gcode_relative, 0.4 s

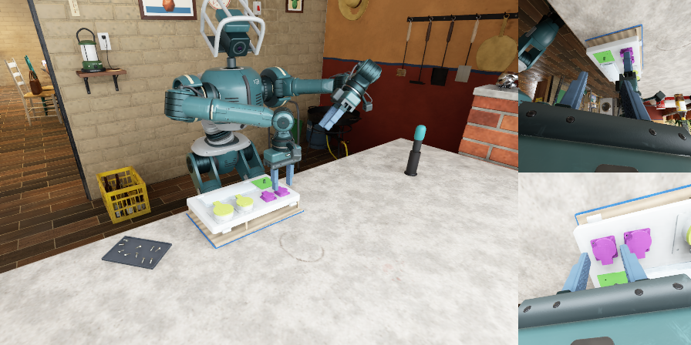R 527 -124 92, 0 2 -100, 0 -100 -2, 46. L 513 67 248, -23 -59 -77, 85 -51 13, 52. Base. Camera 1170 -657 530, -74 51 -43, 57 82 -1

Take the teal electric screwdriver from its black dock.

T1 G91 G1 X0.0 Y-0.2 Z18.9
T2 G91 G1 X20.0 Y84.3 Z-5.9 A10.7 B-8.1 C-6.7 S51.5
